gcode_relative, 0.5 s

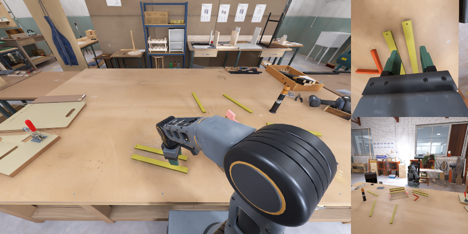R 352 169 862, -4 -15 -99, -97 26 0, 46. Base. Camera 25 167 1382, 76 1 -65, 1 -100 0

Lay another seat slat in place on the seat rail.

G91 G1 X19.9 Y69.0 Z-48.3 A6.4 B-1.7 C0.0 S46.0
